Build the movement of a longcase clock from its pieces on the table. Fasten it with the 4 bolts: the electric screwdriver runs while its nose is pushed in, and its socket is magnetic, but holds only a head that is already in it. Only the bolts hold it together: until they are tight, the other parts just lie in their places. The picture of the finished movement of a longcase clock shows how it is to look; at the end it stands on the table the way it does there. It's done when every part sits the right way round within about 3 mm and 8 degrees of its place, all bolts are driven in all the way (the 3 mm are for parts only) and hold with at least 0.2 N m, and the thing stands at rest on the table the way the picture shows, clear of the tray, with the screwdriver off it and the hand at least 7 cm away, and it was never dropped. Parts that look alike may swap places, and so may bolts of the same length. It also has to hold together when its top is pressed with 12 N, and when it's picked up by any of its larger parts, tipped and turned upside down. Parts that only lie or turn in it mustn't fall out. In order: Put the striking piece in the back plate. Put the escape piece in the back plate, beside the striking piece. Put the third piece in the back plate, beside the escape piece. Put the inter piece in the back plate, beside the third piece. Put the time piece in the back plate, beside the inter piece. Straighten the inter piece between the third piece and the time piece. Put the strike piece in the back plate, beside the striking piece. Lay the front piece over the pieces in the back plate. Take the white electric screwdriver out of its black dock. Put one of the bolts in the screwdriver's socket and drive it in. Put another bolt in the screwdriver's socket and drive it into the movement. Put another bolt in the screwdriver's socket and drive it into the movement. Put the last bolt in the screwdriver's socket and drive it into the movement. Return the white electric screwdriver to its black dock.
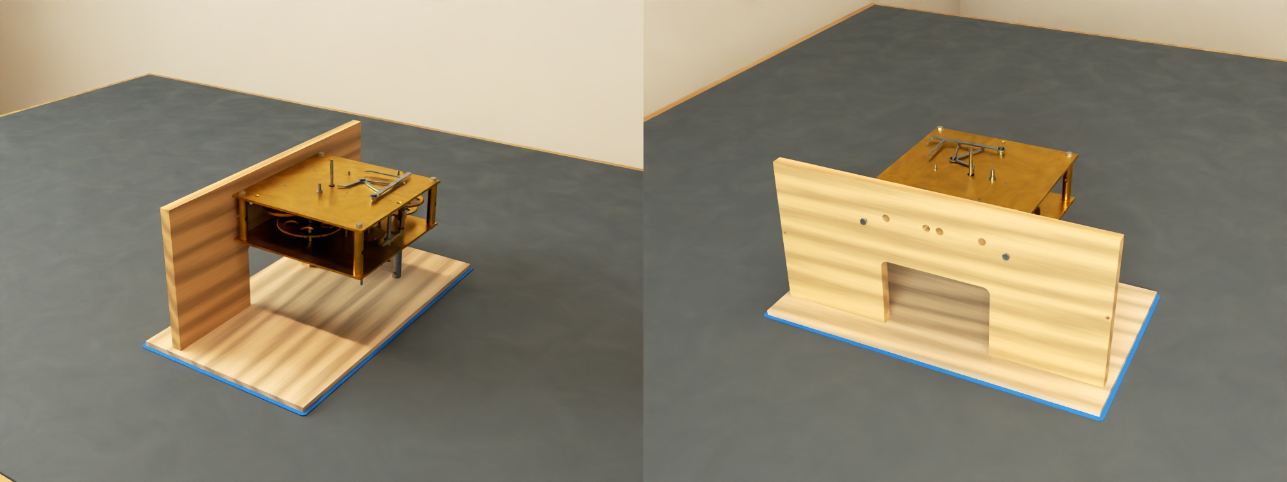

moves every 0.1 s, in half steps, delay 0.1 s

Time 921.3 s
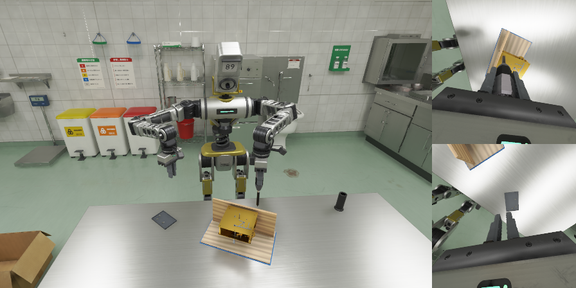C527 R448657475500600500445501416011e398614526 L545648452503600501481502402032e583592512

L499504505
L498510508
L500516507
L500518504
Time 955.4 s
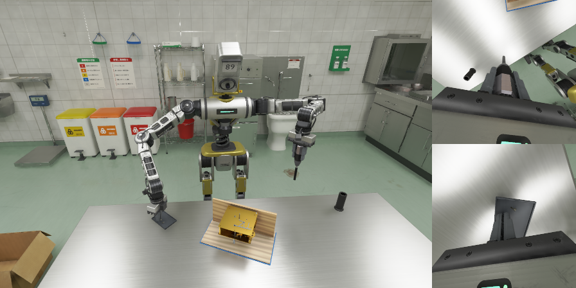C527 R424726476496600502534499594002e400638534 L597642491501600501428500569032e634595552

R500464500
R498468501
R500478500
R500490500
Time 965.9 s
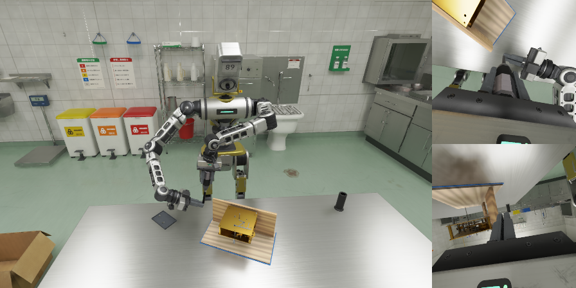C527 R482705480591541510489500599002e409653537 L487671480486599498402486489032e560602509

L501504502499500505500
L508506502498500513500
L515506502498500520500
L518506503498500520500
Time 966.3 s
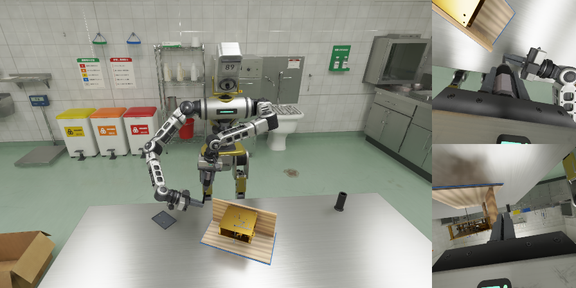C527 R482705480591541510489500599002e409653537 L488671480482598497402482489032e563602509

L515508502497502518500
L514510503497500518500e548510502
L515510502498500520500
L517510501498500520500
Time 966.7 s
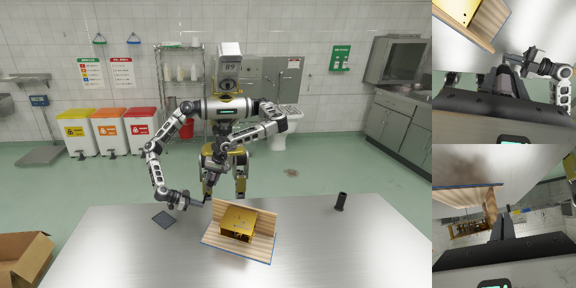C527 R482705480591541510489500599003e409653537 L492672481469595495406469489032e574604509

L513508502498500513500
L500504500499500503500
L493502500
L498504501498500501500
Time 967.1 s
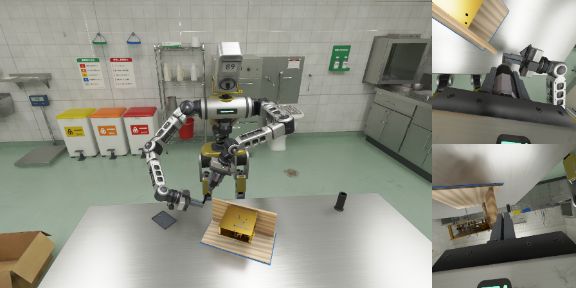C527 R482705480591541510489500599002e410653537 L494673481461592495409461490032e581607510

L504504502499500505500
hold
hold
L498500501
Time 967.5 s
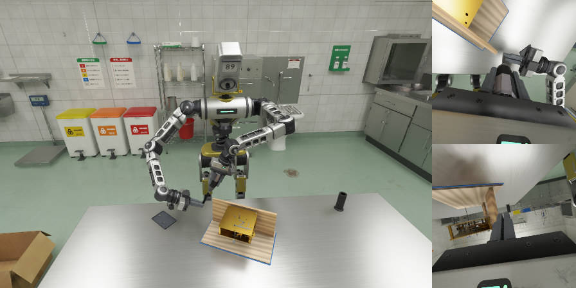C527 R482705480591541510489500599002e410653537 L495673481459591495409459489032e583607510

L501496502
L501496502
hold
hold
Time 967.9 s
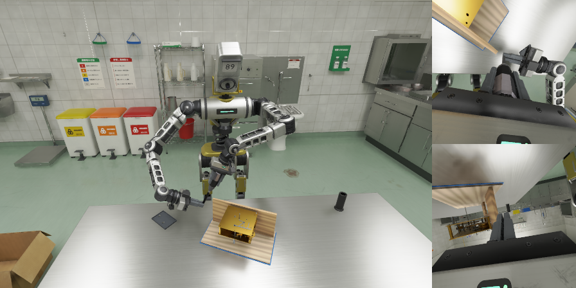C527 R482704480591541510489500599002e410653537 L495673481460591495409459489032e583607510

hold
hold
hold
L498500501
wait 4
R502500499501500497514
R502500499501500497509
R500500500
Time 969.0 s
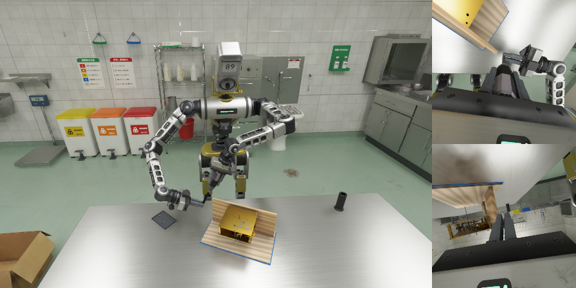C527 R482704480591540510489500599016e410653537 L495673481460591494409459490032e583606510

hold
R498500501
R488496500
R478492499
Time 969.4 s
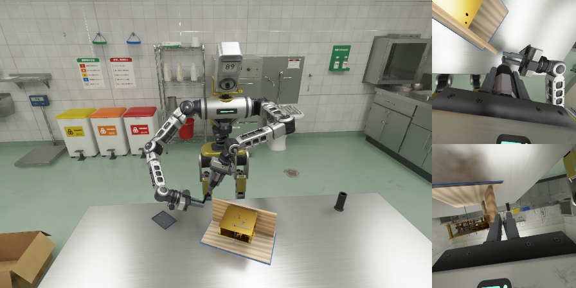C527 R482704480591539510489500599011e410653537 L495673481460591494409459490032e583607510

R473490498 L502498499500502500500
R473490498 L500498500
R476490498
R479490496
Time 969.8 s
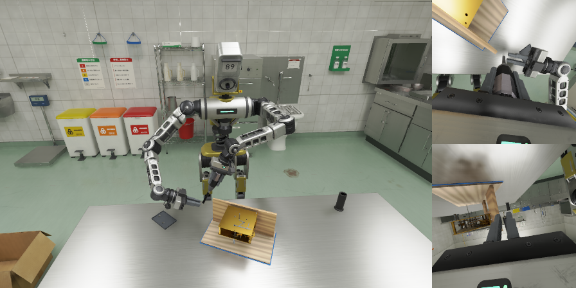C527 R477702480591540510489500599011e408652538 L495673481459591495409459490032e583607510

R487494498
hold
hold
hold
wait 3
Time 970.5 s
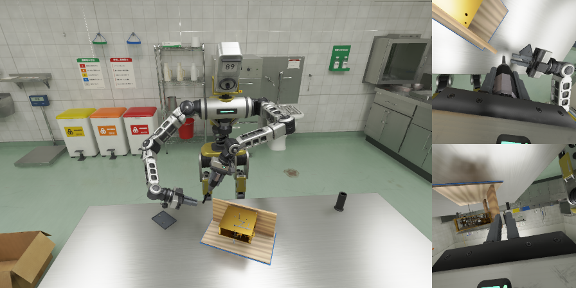C527 R474701479591540510489500599011e407651538 L495673481459591495409459490032e583607510

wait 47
R500498500498500501500 L500496500
R492490498482492509500 L500482500
R484476496461482517500 L500464500
R479466496447472520500 L503442501e507464503
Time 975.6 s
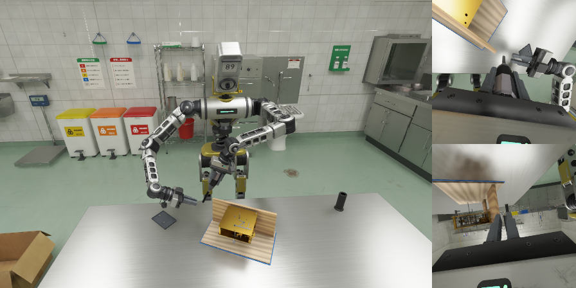C527 R473699479589545510484510598011e406650538 L495670481459591495409459490032e583606510

R477466497443466522500 L503422501
R477462497443462525500 L500410500
R477460497446458526500e478456495 L501406502
R476458496448454527500 L512406497497506499500
